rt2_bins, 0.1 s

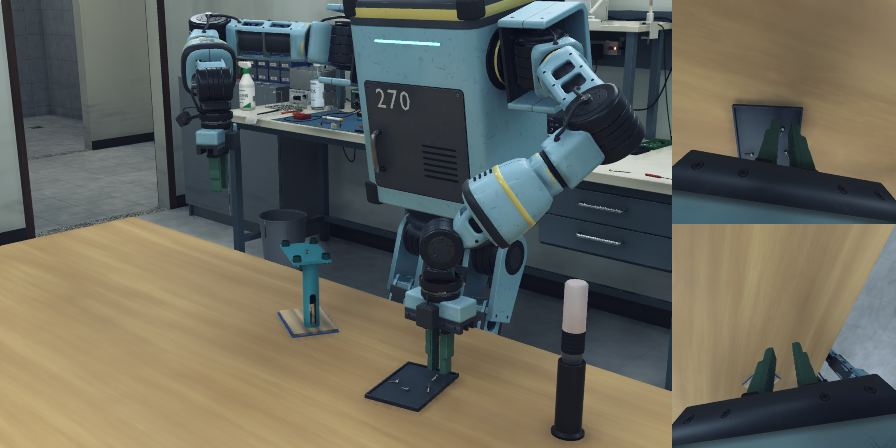R 366 -289 231, 0 0 -100, -86 -50 0, 24. L 396 331 28, 0 0 -100, -5 100 0, 14. Base. Camera 1469 1200 650, -67 -69 -27, -72 70 -1

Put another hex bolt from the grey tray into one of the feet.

0 128 128 128 128 128 128 199 128 128 127 128 128 128 223 128 128 128
